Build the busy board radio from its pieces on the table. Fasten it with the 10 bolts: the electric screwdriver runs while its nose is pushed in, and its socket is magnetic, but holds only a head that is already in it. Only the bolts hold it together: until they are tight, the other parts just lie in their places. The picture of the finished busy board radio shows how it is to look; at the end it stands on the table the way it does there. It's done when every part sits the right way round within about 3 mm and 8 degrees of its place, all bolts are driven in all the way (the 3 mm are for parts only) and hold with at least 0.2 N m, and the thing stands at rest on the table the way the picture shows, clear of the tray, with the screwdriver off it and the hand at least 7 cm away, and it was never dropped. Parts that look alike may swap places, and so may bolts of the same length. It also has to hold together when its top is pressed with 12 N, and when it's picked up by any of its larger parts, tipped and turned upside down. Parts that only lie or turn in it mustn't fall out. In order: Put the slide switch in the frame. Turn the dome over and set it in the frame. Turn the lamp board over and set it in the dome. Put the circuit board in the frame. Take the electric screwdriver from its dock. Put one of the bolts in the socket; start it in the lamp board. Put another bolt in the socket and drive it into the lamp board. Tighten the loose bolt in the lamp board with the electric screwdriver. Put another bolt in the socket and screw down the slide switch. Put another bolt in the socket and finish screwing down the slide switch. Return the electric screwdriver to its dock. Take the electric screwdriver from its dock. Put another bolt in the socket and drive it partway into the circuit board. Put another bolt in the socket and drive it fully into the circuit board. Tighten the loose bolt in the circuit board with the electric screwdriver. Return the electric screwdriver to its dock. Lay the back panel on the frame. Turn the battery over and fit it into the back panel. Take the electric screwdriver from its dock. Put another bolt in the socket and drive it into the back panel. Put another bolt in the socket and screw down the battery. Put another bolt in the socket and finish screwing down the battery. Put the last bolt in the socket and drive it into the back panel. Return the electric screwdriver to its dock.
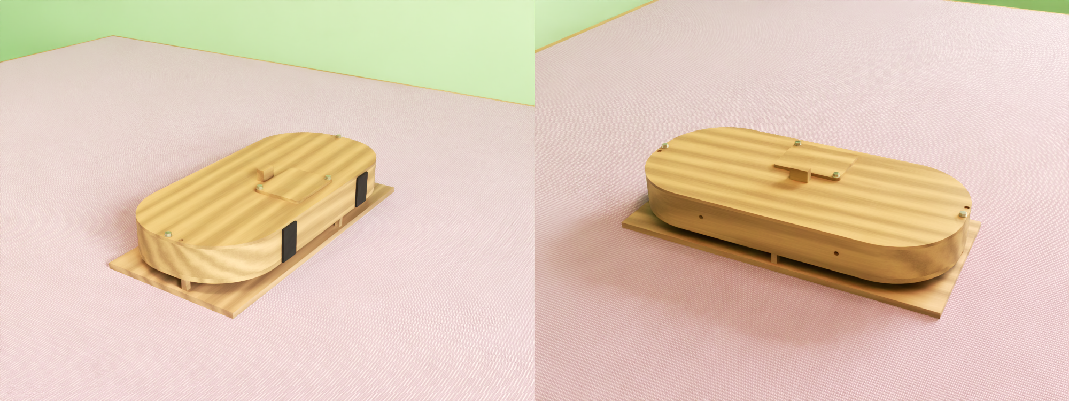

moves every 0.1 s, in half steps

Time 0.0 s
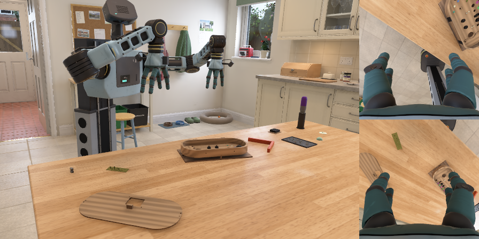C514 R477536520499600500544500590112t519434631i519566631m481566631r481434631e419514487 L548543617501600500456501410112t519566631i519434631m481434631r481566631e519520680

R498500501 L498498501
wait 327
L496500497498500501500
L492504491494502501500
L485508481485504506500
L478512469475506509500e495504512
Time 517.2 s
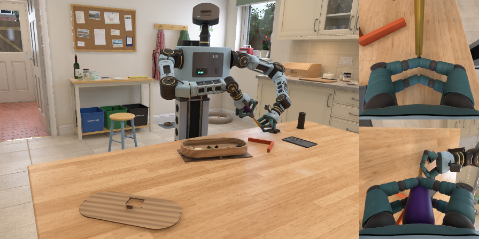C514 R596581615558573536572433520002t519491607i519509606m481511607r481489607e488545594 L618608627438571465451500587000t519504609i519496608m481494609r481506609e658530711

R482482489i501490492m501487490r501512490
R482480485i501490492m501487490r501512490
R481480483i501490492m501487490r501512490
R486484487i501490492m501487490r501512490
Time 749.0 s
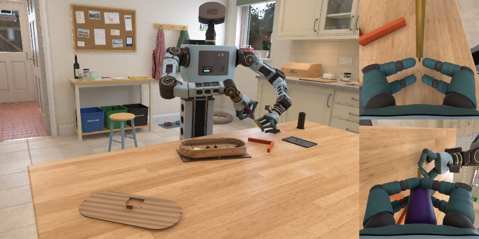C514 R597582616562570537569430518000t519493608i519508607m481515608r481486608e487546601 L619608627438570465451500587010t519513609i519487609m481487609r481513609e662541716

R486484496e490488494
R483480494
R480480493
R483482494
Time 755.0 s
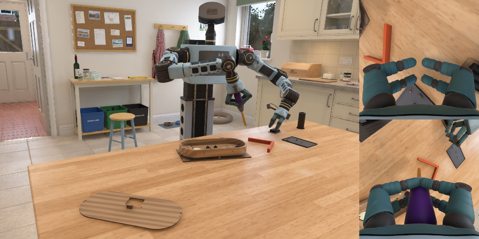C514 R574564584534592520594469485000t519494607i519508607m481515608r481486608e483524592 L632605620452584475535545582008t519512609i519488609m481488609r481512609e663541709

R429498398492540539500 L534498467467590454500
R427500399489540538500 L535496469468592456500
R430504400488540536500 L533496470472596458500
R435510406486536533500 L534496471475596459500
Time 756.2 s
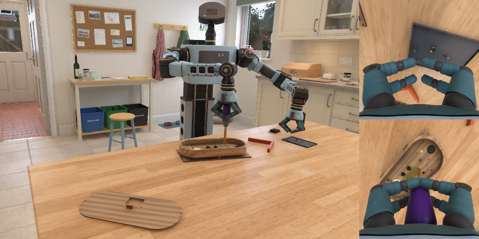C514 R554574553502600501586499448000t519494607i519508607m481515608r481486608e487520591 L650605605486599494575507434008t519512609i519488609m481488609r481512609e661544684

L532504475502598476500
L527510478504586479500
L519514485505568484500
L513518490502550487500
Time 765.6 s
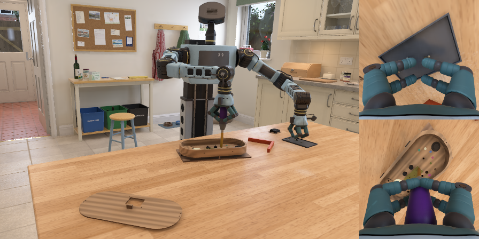C514 R551578553502600501586499448000t519494607i519508607m481515608r481486608e484521592 L658610599503600501510501401008t519512609i519488609m481488609r481512609e659544675

R497500504
R497498506
hold
R497498506
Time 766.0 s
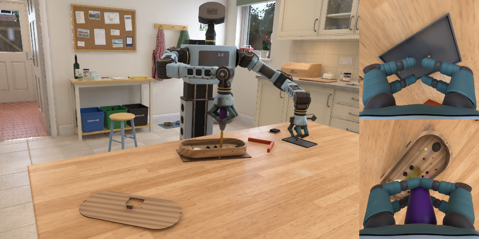C514 R550578553502600501586499448000t519494607i519508607m481515608r481486608e484521592 L658610599503600501510501401008t519512609i519488609m481488609r481512609e659544675

hold
R498498501
R501498497
R502498495
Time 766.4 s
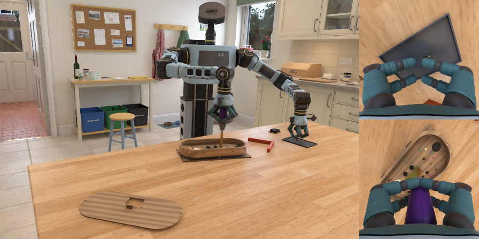C514 R550578553502600501586499448000t519494607i519508607m481515608r481486608e484521592 L658610600503600501510501401008t519512609i519488609m481488609r481512609e659544675

R503498494
hold
hold
R497498504
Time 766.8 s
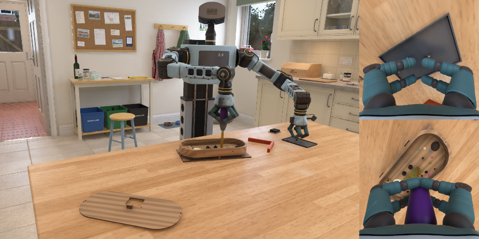C514 R551578552502600501586499448000t519494607i519508607m481515608r481486608e485521592 L658610599503600501510501401008t519512609i519488609m481488609r481512609e659544675

R495498507
R492498507
R490500503
hold
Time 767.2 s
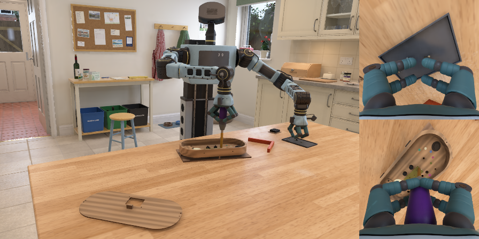C514 R550578553502600501586499448000t519494607i519508607m481515608r481486608e484521592 L658610600503600501510501401008t519512609i519488609m481488609r481512609e659544675

hold
R499500503
R502500503
R505498504
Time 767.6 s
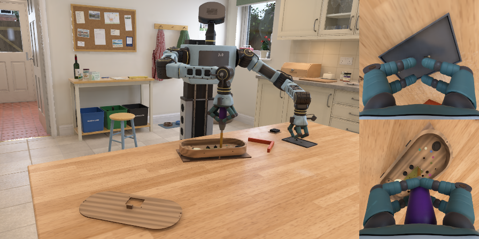C514 R550578553502600501586499448000t519494607i519508607m481515608r481486608e484521592 L658610600503600501510501401008t519512609i519488609m481488609r481512609e659544675

R505498504
R505498504
hold
R498498501
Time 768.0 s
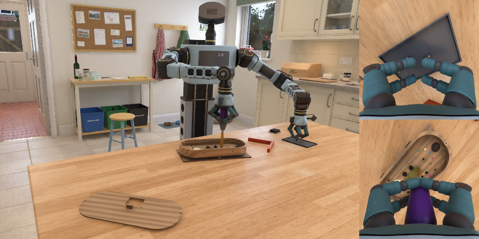C514 R551578553501600501586499448000t519494607i519508607m481515608r481486608e485521592 L658610599503600501510501401008t519512609i519488609m481488609r481512609e659544675

R496498500
R494500501
hold
R498502501
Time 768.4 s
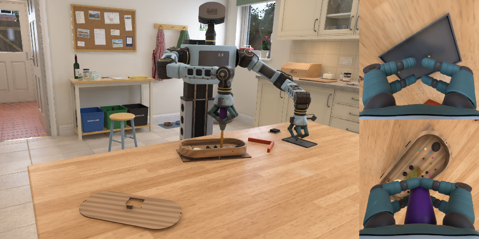C514 R551578553502600501586499448000t519494607i519508607m481515608r481486608e484521592 L658610600503600501510501401008t519512609i519488609m481488609r481512609e659544675

hold
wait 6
R498502501
R498504501
R498506501
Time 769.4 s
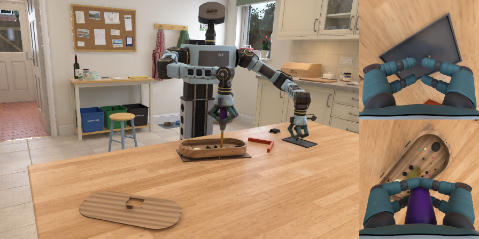C514 R551578553502600501586499448000t519494607i519508607m481515608r481486608e485521592 L658610600503600501510501401008t519512609i519488609m481488609r481512609e659544675

R498508501
R498508501
hold
hold
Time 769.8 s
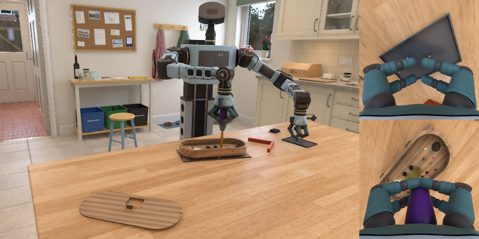C514 R551578553502600501586499448000t519494607i519508607m481515608r481486608e485521592 L658610600503600501510501401008t519512609i519488609m481488609r481512609e659544675

hold
hold
hold
hold
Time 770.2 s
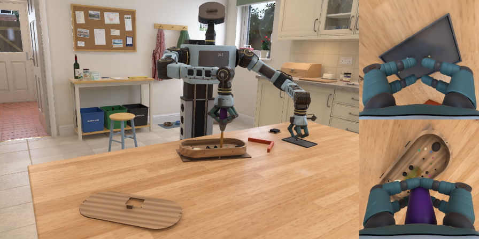C514 R551579553501600501586499448000t519494607i519508607m481515608r481486608e485521592 L658610600503600501510501401008t519512609i519488609m481488609r481512609e659544675

hold
hold
hold
hold
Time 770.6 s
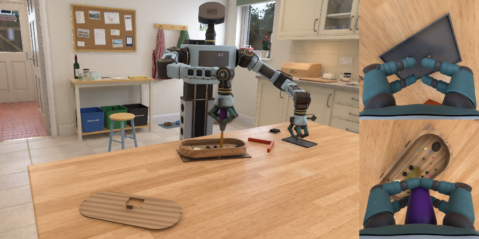C514 R551579553501600501586499448000t519494607i519508607m481515608r481486608e485521592 L658610600503600501510501401008t519512609i519488609m481488609r481512609e659544675

hold
hold
hold
hold
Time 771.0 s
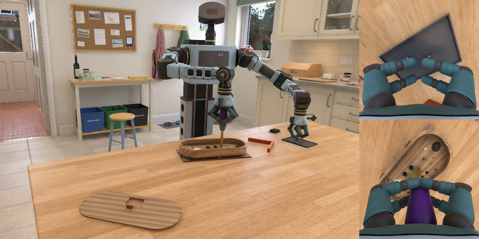C514 R551579553501600501586499448000t519494607i519508607m481515608r481486608e485521592 L658610600503600501510501401008t519512609i519488609m481488609r481512609e659544675

hold
hold
hold
hold
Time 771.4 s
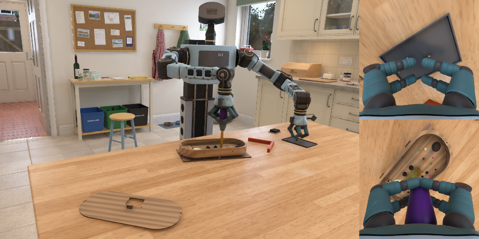C514 R551579553501600501586499448000t519494607i519508607m481515608r481486608e485521592 L658610600503600501510501401008t519512609i519488609m481488609r481512609e659544675

hold
hold
hold
hold
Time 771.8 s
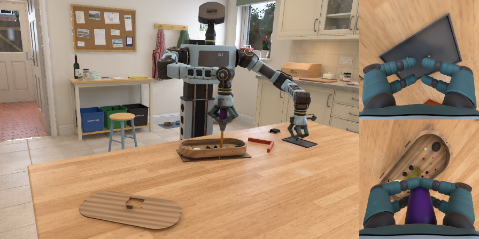C514 R551579553501600501586499448000t519494607i519508607m481515608r481486608e485521592 L658610600503600501510501401008t519512609i519488609m481488609r481512609e659544675

hold
hold
hold
R498502501
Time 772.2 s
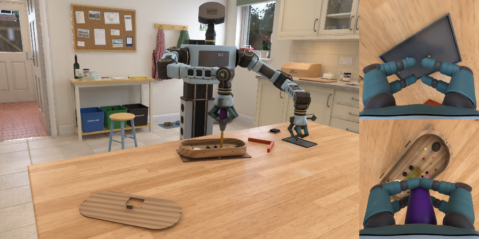C514 R551579553501600501586499448000t519494607i519508607m481515608r481486608e485521592 L658610600503600501510501401008t519512609i519488609m481488609r481512609e659544675

R498500501
R500496500
R500494500
R498492501
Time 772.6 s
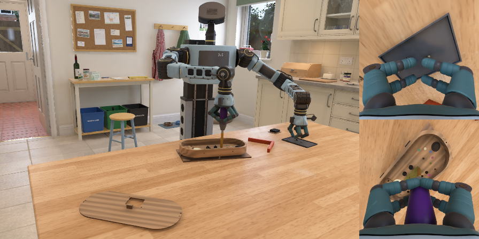C514 R551578553501600501586499448000t519494607i519508607m481515608r481486608e485521592 L658610599503600501510501401008t519512609i519488609m481488609r481512609e659544675

hold
R499494503
R499498503
hold
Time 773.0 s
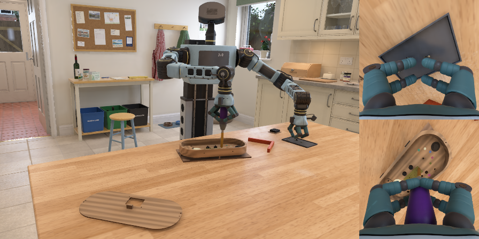C514 R551578553502600501586499448000t519494607i519508607m481515608r481486608e485521592 L658610600503600501510501401008t519512609i519488609m481488609r481512609e659544675

R497500504
R496500505
R495498507
hold
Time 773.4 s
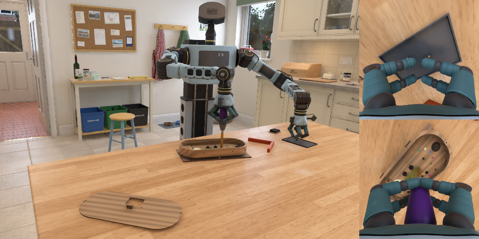C514 R551578553502600501586499448000t519494607i519508607m481515608r481486608e484521592 L658610599503600501510501401008t519512609i519488609m481488609r481512609e659544675

R497498504
R499498498
R500498496
R502498495
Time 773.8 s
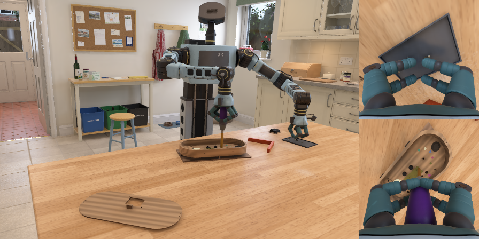C514 R551578553502600501586499448000t519494607i519508607m481515608r481486608e484521592 L658610599503600501510501401008t519512609i519488609m481488609r481512609e659544675

R500496496
hold
hold
R497498504
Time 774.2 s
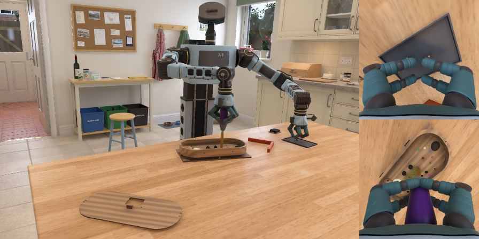C514 R551578552502600501586499448000t519494607i519508607m481515608r481486608e485521592 L658610599503600501510501401008t519512609i519488609m481488609r481512609e659544675

R496498505
R493498504
R493498504
hold
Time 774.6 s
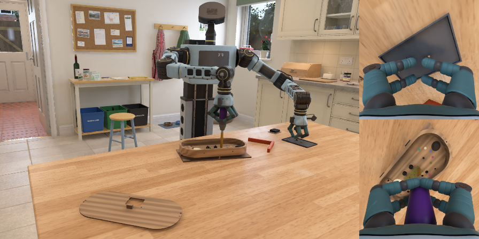C514 R550578553502600501586499448000t519494607i519508607m481515608r481486608e484521592 L658610599503600501510501401008t519512609i519488609m481488609r481512609e659544675

hold
R499498503
R502498503
R505500504
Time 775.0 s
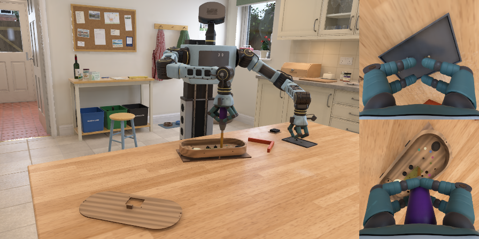C514 R550578553502600501586499448000t519494607i519508607m481515608r481486608e484521592 L658610599503600501510501401008t519512609i519488609m481488609r481512609e659544675

R505500504
R503498505
R500498504
R497498502
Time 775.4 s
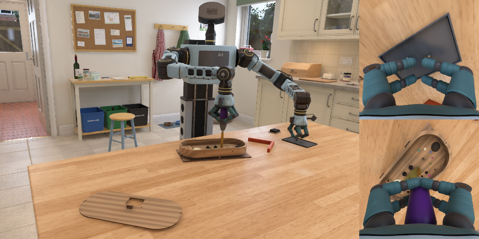C514 R551578553501600500586499448000t519494607i519508607m481515608r481486608e485521592 L658610599503600501510501401008t519512609i519488609m481488609r481512609e659544675

R494498501
R494500501
hold
R497502502
hold
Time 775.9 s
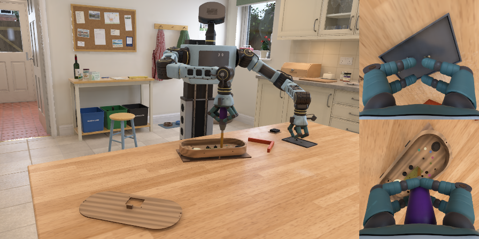C514 R551578553502600500586499448000t519495607i519508607m481515608r481486608e484522592 L658610600503600501510501401008t519512609i519488609m481488609r481512609e659544675

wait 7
R497506502
R497508502
hold
R498506501
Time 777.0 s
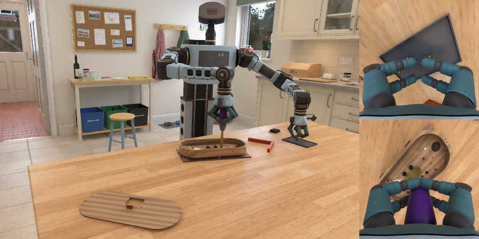C514 R551578553502600500586498448000t519495607i519508607m481515608r481486608e484522592 L658610600503600501510501401008t519512609i519488609m481488609r481512609e659544675

R498506501
hold
hold
hold
